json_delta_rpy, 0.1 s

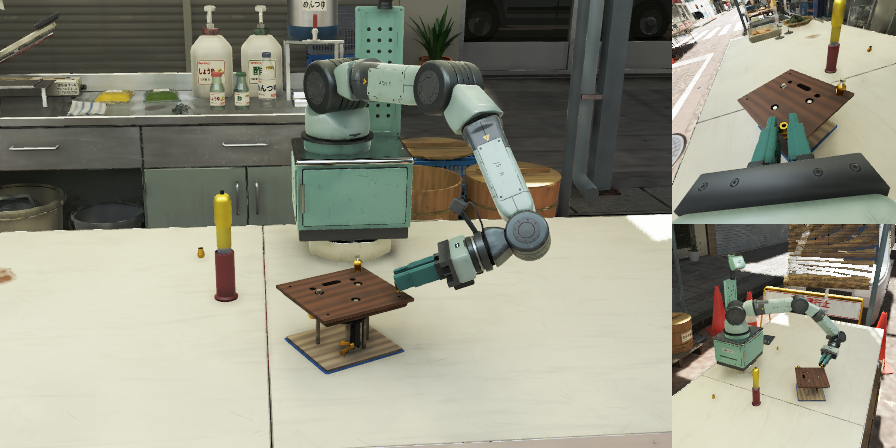R 520 33 139, -16 -91 -38, -99 17 0, 15. Camera 1838 -210 707, -94 9 -33, 9 100 1

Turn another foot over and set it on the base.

{"arm": {"position": {"x": 0.1, "y": 1.1, "z": -1.6}, "grip": 0.00}}
